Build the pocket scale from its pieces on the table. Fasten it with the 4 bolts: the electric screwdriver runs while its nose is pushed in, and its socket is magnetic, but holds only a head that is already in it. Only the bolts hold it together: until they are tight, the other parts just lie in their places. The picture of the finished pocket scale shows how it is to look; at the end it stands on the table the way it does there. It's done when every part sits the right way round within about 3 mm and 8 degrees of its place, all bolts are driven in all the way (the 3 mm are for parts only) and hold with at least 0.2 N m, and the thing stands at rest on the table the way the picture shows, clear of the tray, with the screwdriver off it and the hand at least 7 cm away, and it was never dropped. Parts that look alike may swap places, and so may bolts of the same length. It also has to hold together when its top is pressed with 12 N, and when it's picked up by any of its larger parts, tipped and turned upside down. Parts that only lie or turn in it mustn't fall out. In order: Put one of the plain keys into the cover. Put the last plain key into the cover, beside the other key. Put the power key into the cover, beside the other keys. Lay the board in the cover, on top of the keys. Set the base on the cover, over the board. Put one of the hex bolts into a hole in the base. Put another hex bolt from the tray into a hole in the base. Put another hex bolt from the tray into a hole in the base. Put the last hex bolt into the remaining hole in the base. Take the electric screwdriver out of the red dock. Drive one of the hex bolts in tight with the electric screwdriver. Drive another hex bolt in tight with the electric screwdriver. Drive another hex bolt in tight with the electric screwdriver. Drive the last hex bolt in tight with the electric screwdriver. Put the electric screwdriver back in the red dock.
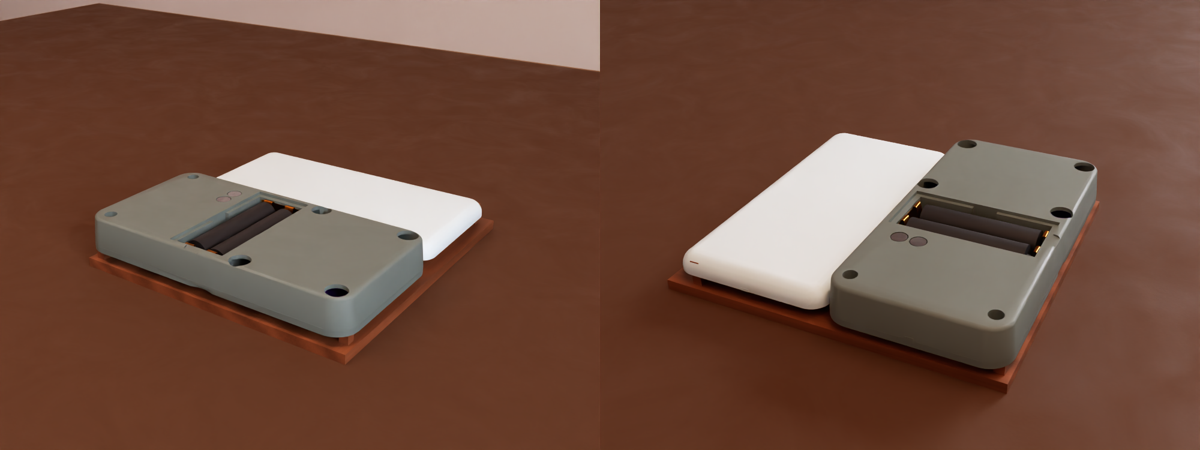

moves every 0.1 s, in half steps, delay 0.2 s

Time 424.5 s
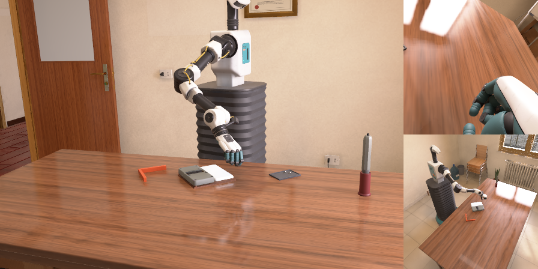C514 R525645669500600499558499418004t518534606i519561608m506544574r490540566l479539559e475564754

hold
hold
R523498511500502502500
R550500521500506502500
R577502531497510504500
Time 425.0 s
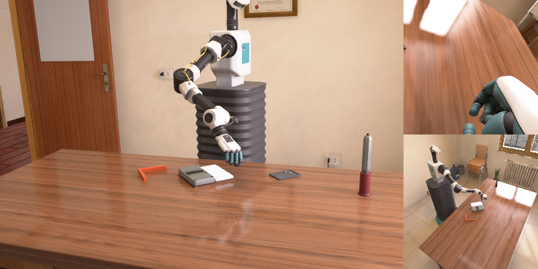C514 R525645669500600499558499418004t518534606i519561608m506544574r490540566l479539559e475564754

R592502537495512505500
R602504540495512505500
R602506538497512504500
R604506536497514504500
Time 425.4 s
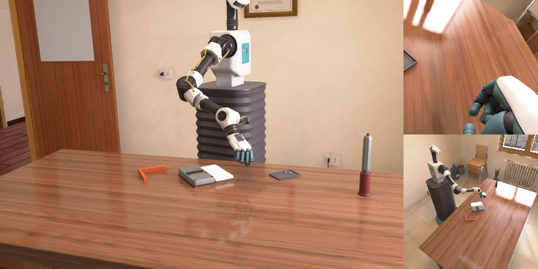C514 R539646674497600498553499415004t518534606i519561608m506544574r490540566l479539559e481576758

R602506534497514506500
R600506536497512506500
R596506535497512506500
R583504531497512506500
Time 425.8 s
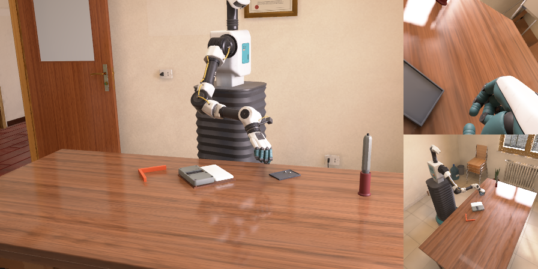C514 R560648682494600496544499410004t518534606i519561608m506544574r490540566l479539559e500594766

R573502528499510504500
R559502524499508504500
R550500521497506504500
R532498514
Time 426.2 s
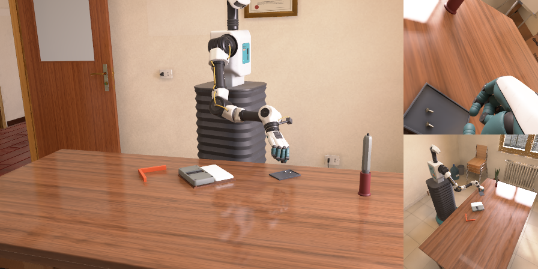C514 R579649688490599496536500407004t518534606i519561608m506544574r490540566l479539559e521602773

hold
hold
hold
hold
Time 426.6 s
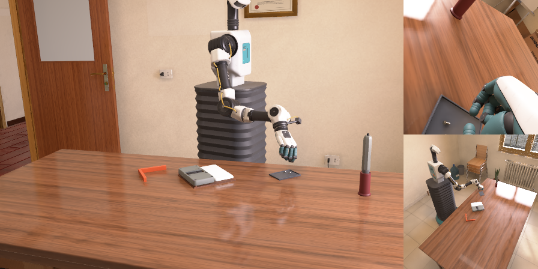C514 R586649691488599495534499406004t518534606i519561608m506544574r490540566l479539559e530603776

hold
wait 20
Rt500501500i500499500
R502506502500496500500t500502499i500498499m500500499
R504520501500488500500t500505498i500495498m500500497r500500498l500501498
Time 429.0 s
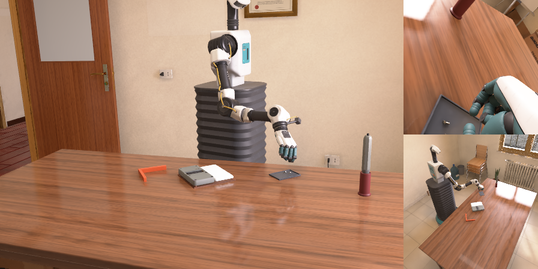C514 R586649691488599495534499406004t518534606i519561608m506544574r490540566l479539559e529603776

R506530501500482500500t501509496i501492496r500500497l501500497
R506532501500480500500t501509496i501492496m500500497r500500497l501501497
R504528501500482500500t501506498i501495498m500500497r500500497l501501498
R504524501500484498500t499494503i499505503m500500502r500500502l500500502
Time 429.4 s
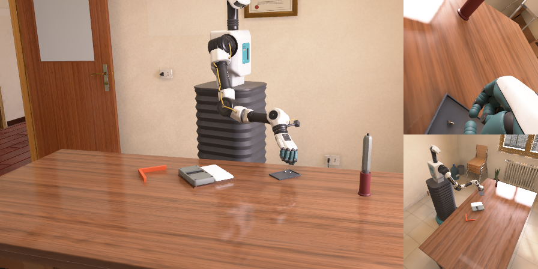C514 R586654691489599494541500409000t518539604i519556606m506544572r490540564l479539558e529603776

R502520500498488498500m500500502r500500502l500499504
R502520502l500499503
R501518504500498500500m500500502r500500502
R502514502
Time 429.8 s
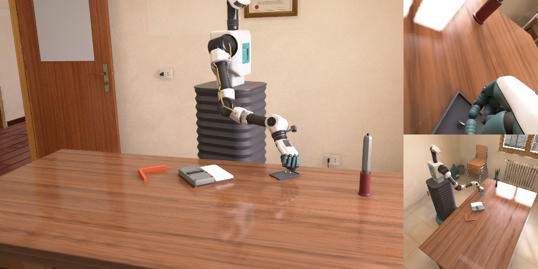C514 R587660690490599493551499414000t518538605i519557607m506544572r490540564l479539558e529603776

R500508502m500500502
hold
hold
hold
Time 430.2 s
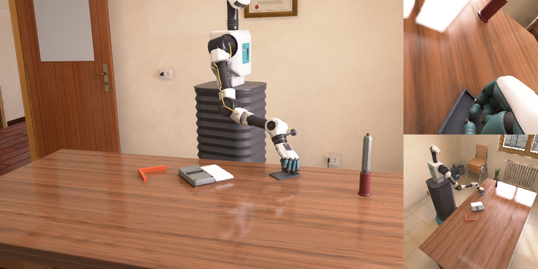C514 R588663690490599493552499415001t517535606i518559607m506543574r490540566l479539559e531603776

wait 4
R498498502
R498500502
R498502502
R500502502
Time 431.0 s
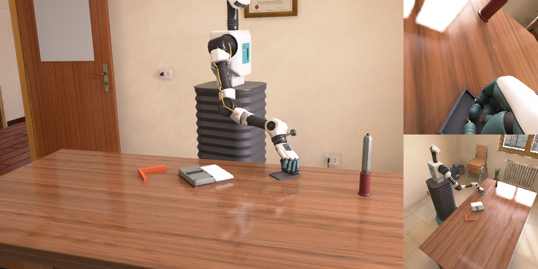C514 R587664690490599493552499415001t517535606i518559607m506543574r490540566l479539559e531603776

R500496502
Ri499501501
hold
Ri500500501
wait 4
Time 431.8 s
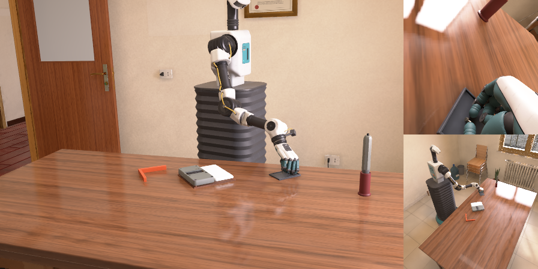C514 R587664690490599493552499415001t517535606i518558608m506543574r490540566l479539559e531603776

R500500502t500502500i500498500
Rt500504500i500495500
hold
Rt500503500i500495500
Rt500503500i500496500
Rt500503500
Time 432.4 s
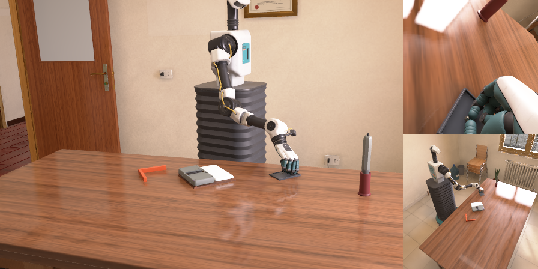C514 R587664690490599493552499415000t517539606i519554608m506543574r490540566l479539559e531602776

Rt500500499i500499500
Rt501502498i501497498m500500498r500501498l500500499
Rm500500497r500500497l500500497
Rt501503498m500500497r500500497
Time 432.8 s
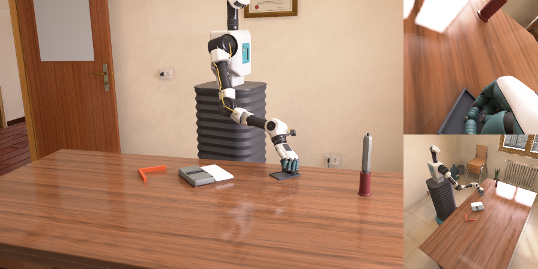C514 R587664690490599493552499415000t517539606i519553608m506543574r490540566l479539559e531602776

Rm500500497r500500497l501500497
Rm500500497r500500497
Rm500500497r500500497l501501498
Rm500500497l500501498
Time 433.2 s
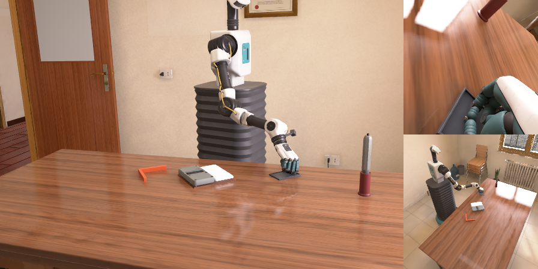C514 R587664690490599493552499415000t518539606i520552607m506544570r490540562l479539556e531603776

Rm500500497r500501498
Rm500501498l500501499
Rl500501499
Rr499501499
hold
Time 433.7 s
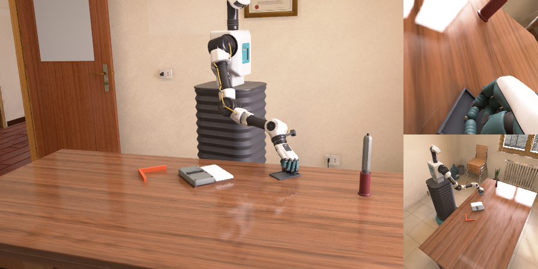C514 R587664690490599493552499415000t518539606i520552607m506545566r490541559l479541553e531603776

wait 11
R499486504
R499460504
R495436503500502500500i500497499
R490424503500506500500
R480434501500516500500
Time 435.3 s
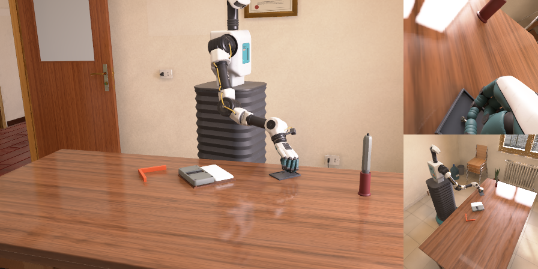C514 R587661690490599493552499415000t518540605i520552607m506545566r490542559l479541553e529603776

R462460499500526500500
R449486501502534498500
R443494500502536498500
R443494500500536498500
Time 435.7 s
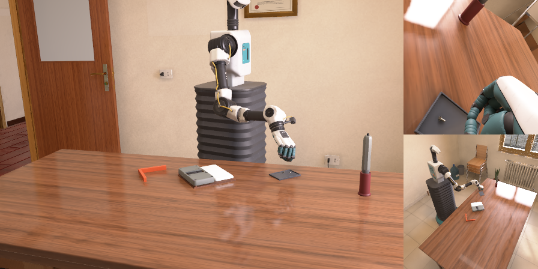C514 R583649690490599494542499409000t518540605i519551607m506545566r490542559l479541553e524602775

R443494502500536498500
R445494501500536498500
R445496501500536500500
R443496500500536500500
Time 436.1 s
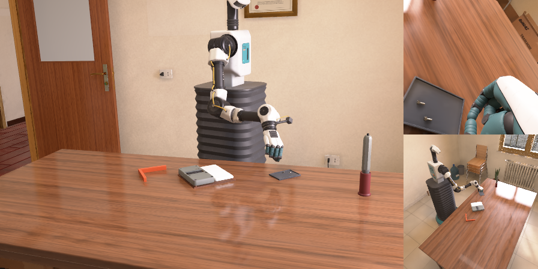C514 R571648690491600498517499401000t518540605i519551607m506545566r490542559l479541553e516602775

R443494502500536498500
R445492503500534498500
R443492502500536500500
R443494500500536500500
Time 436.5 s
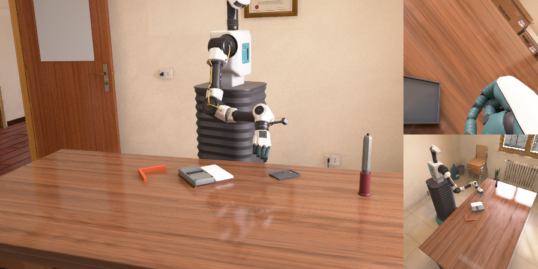C514 R559648690492600500490499400000t518540605i519551607m506545566r490542559l479541553e509601774

R445496501500536498500
R445496501498534498500
R443494500498536500500
R443494500500536500500
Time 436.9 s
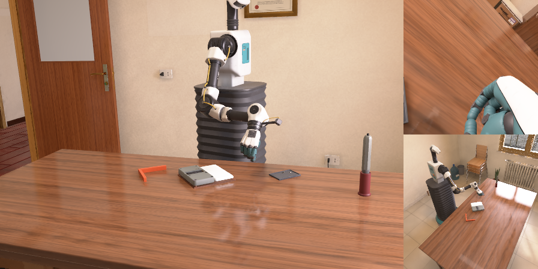C514 R547647690494600502465500406000t518540605i519551607m506545566r490542559l479541553e503599772

R445494501500536498500
R445494501500536498500
R447494503498534500500
R447496503498534500500
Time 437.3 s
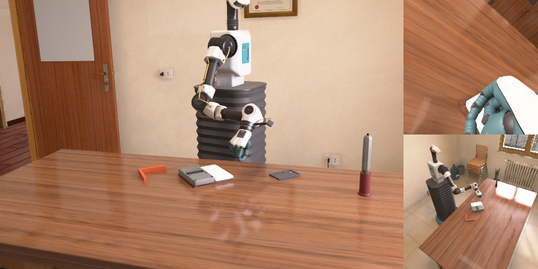C514 R535647690496600503441500419000t518540605i519551607m506545566r490542559l479541553e496595769

R445496505498536500500
R443494502500536500500
R445494503500536500500
R447494503498536500500
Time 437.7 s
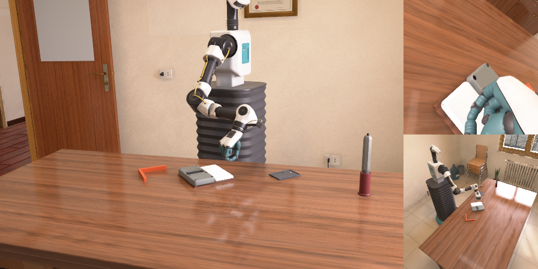C514 R523647690498600502422500437000t518540605i519551607m506545566r490542559l479541553e490590766

R447494505498536500500
R447492503498536500500
R445492501498536500500
R451494501500532500500
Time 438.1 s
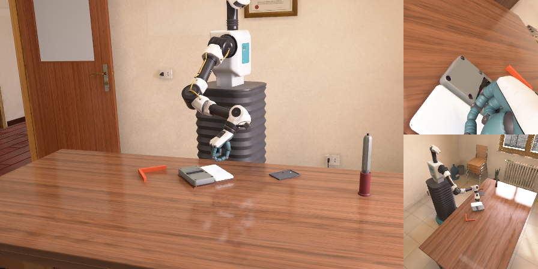C514 R511646690499600502409500459000t518540605i519551607m506545566r490542559l479541553e485584763

R458496500500526500500
R466496501500522500500
R471494502498520500500
R481494504498514500500
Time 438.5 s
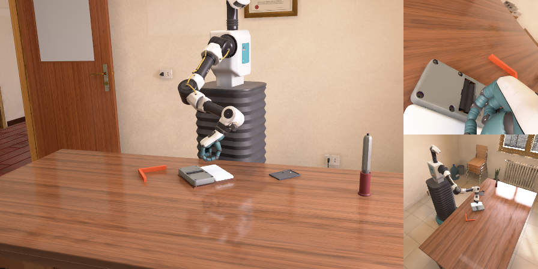C514 R501646690500600501402500482000t518540605i519551607m506545566r490542559l479541553e481577760

R492496503
hold
hold
hold
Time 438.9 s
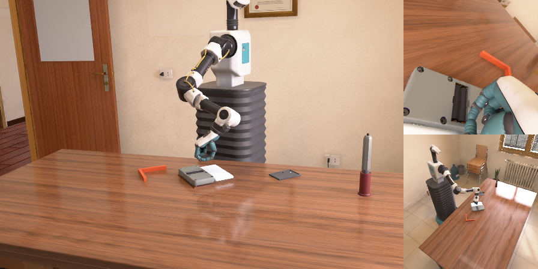C514 R496646690500600500400500492000t518540605i519551607m506545566r490542559l479541553e479574758

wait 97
R508496501500496500500t500502499i500499499
R522498501500486500500t500499500i500503500m500500502r500500502l501499502
R538498501500476500500t500495501i499508501m500499507r501497504l500499504
R548498502500470500500t500493502i499508501m500500505r500499506l500499503
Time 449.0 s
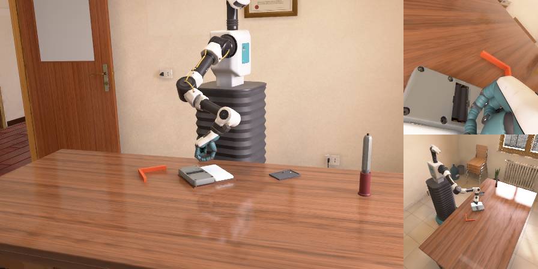C514 R496646690500600500400500492000t518540605i519551607m506545566r490542559l479541553e479574758

R552500503500466500500t500495501m500500502
R552500501500464500500m500500502r500501503l500500502
R552498501500464500500m500499503r500500502
R554498501498464500500
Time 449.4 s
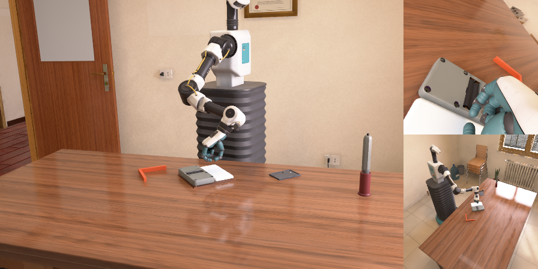C514 R506646690500600501404500471003t518534607i518560608m506544571r490540564l479540556e482580761

R554498501498464500500l500500501
R554500501500464500500l500500501
R557500500500464500500
R557500500500464500500
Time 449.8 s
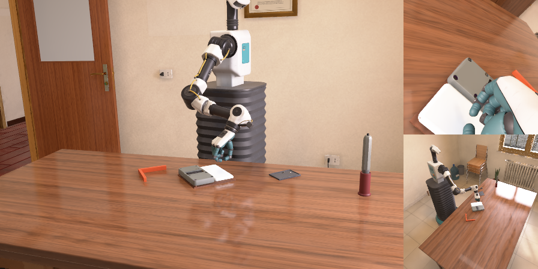C514 R517646690500600500416500446003t518533607i518560608m507543574r490540566l478540558e485586765

R555500499498464500500l501499501
R554500501498464500500
R554500503498466500500
R556498502500464500500
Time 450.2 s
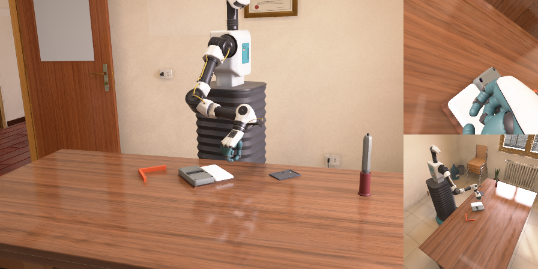C514 R529647690499600500433500426003t518533607i518560608m507543574r490540566l479539559e490591768

R554500501500464500500
R552500501500464500500
R552500501500464498500
R552498501498464498500
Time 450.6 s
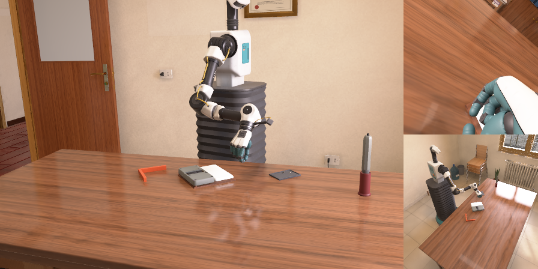C514 R540647690499600500454499411003t518533607i518560608m507543574r490540566l479539560e495595771

R552500501498464500500
R554500501500464500500
R556502502500464500500
R556502502500464498500
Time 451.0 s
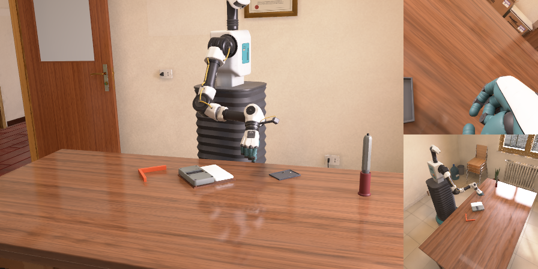C514 R551648690499600499479499402003t518533607i518560608m507543574r490540566l479539560e499598773

R555500499500466498500
R555498497498464500500
R555498499498464500500
R554498501500466498500
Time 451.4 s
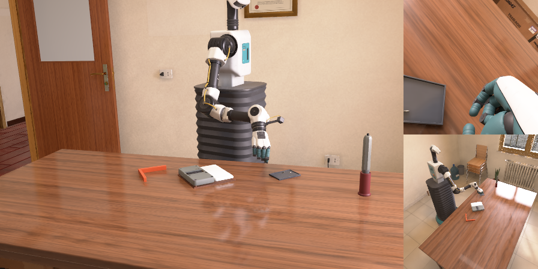C514 R562649690499600500505500400003t518533607i518560608m507543574r490540566l479539560e505600773

R552500501500466500500
R550502501500464500500
R548502502500468500500
R540500501500472498500
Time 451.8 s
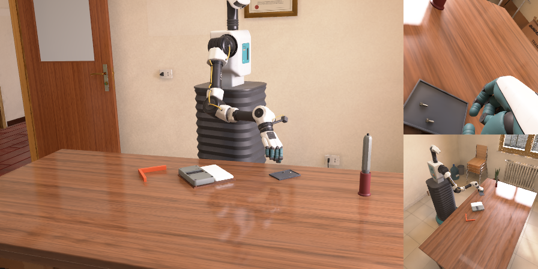C514 R574649689499600499531500405003t518533607i518560608m507543574r490540566l479539560e512601773

R534498503500478498500
R526496502498482500500
R520496503498486500500
hold
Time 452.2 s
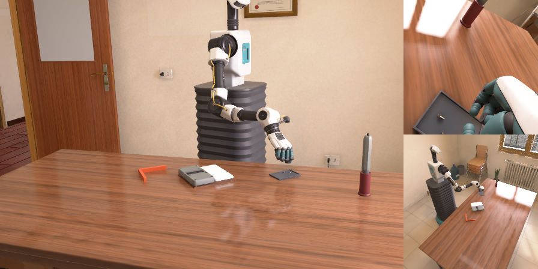C514 R582650689500600500550500413003t518533607i518560608m507543574r490540566l479539560e518600771

hold
hold
hold
hold
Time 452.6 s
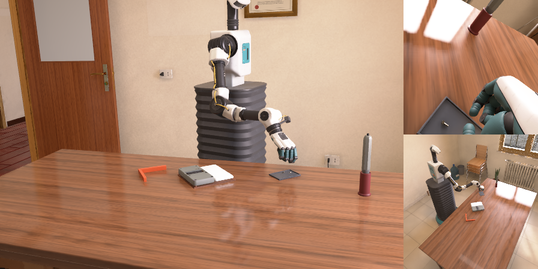C514 R585650689500600499555499417003t518533607i518560608m507543574r490540566l479539560e520600771

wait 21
R501508504500496500500
R507528507500490500500
R511540510500486500500
R511538510500486500500
